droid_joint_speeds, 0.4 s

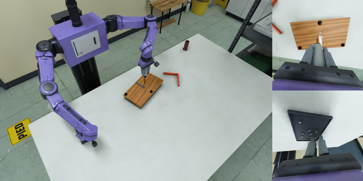R joints 77 28 80 45 -33 -140 -127, 520 -335 43, -59 -18 -78, 29 -96 0, 13. L joints 94 58 91 109 -50 -114 -92, 484 236 205, 0 0 -100, -2 -100 0, 32. Torso joints 726. Base. Camera 1097 -345 1088, -47 38 -79, 63 78 0

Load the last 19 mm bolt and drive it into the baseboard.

[-0.06, 0.23, 0.11, 0.35, -0.39, 0.47, -0.15, 0.87, -0.03, 0.00, -0.01, 0.00, -0.04, 0.04, -0.02, 1.00, 0.000, 0.000, 0.000, 0.000]
